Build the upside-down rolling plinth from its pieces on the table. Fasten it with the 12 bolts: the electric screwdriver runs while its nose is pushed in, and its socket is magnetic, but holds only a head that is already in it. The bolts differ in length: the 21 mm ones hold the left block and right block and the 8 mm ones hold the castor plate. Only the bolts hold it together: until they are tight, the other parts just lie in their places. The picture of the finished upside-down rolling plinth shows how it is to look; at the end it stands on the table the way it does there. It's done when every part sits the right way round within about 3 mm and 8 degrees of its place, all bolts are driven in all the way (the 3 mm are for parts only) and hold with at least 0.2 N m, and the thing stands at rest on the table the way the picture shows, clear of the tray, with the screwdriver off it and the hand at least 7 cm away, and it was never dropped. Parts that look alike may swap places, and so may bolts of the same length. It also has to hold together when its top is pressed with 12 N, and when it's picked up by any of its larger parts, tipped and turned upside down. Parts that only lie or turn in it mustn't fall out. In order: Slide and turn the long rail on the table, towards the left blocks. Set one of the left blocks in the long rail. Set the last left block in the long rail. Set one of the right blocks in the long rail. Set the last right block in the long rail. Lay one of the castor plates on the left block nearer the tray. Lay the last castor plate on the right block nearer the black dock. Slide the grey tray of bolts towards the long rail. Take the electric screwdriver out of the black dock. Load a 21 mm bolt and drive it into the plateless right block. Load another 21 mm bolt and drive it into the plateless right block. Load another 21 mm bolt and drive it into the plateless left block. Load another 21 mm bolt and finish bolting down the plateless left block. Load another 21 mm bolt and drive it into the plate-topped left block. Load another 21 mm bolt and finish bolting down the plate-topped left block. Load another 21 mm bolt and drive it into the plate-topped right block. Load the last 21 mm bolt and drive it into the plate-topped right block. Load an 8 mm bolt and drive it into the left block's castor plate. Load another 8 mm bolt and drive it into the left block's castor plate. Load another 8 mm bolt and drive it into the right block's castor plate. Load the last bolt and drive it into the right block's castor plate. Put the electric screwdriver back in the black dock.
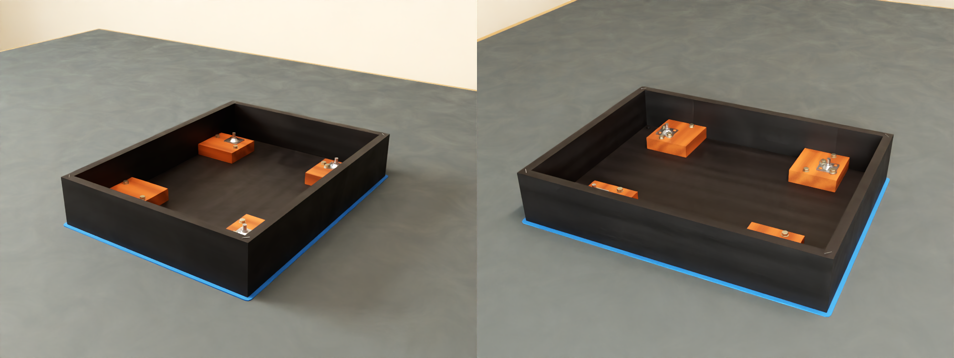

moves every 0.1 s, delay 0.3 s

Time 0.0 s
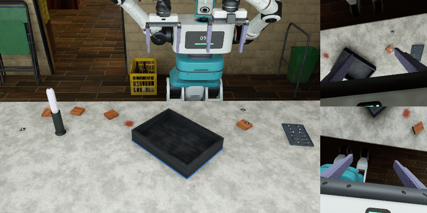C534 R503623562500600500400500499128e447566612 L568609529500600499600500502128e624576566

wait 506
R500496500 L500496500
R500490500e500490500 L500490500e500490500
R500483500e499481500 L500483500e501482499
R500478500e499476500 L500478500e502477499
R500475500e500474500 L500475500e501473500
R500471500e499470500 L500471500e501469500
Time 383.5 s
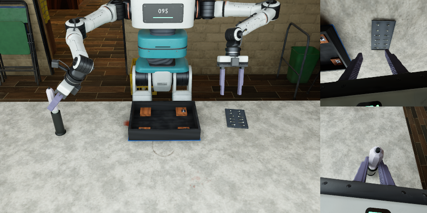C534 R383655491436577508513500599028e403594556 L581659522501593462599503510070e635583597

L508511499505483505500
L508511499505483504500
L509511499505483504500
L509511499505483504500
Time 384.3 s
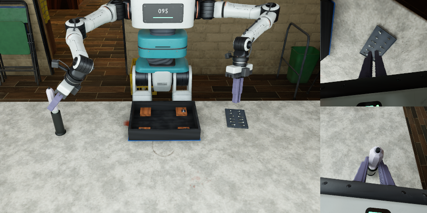C534 R383655491436577508513500599028e403594556 L589670521501598479577512562008e633585592

L508510499505483502500
L508511499505483501500
L509511499505483501500
L508510499505483501500
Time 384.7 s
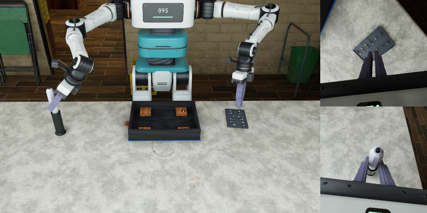C534 R383655491436577508513500599028e403594556 L592674520501599486560510579008e632586590

L507509499505484501500
L506510499504487501500e495500492
L505513500502491500500
L503514499501495500500
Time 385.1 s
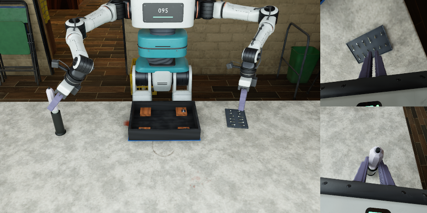C534 R383655491436577508513500599028e403594556 L596678520501600495537504593008e630588586

L502513500
L500508500
L500505500
L500503500
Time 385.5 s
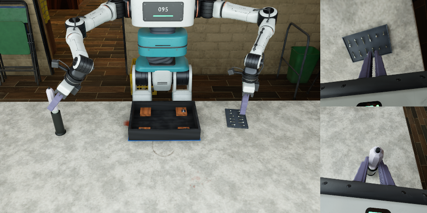C534 R383655491436577508513500599028e404593556 L598684520501600500522500597008e628589583

hold
hold
hold
hold
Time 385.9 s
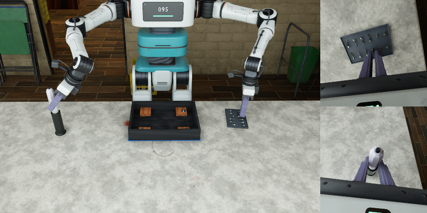C534 R383655491436577508513500599028e404593556 L598687520501600500522500598008e628590583

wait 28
L500501499
L500503499500499500500
L499505500
L500505500
L500504500
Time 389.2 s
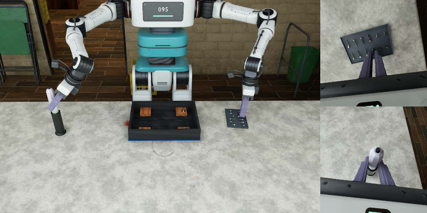C534 R383655491436577508513500599028e404593556 L598687519501600500522500598008e628590582

L500503500
L500503500
hold
hold
